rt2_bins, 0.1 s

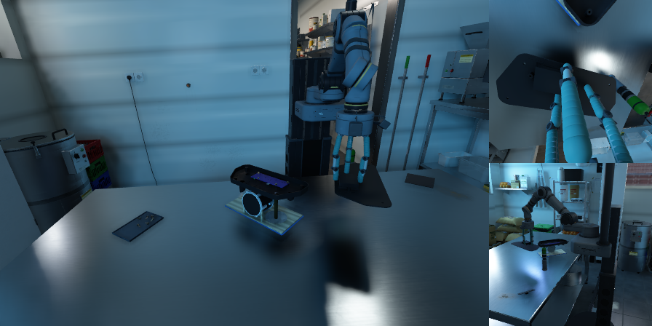R 621 -93 183, 1 0 -100, -79 -62 -1, 65. Base. Camera 1288 -438 512, -93 2 -37, 5 100 -5

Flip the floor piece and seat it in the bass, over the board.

0 120 112 128 126 128 143 149 128 128 128
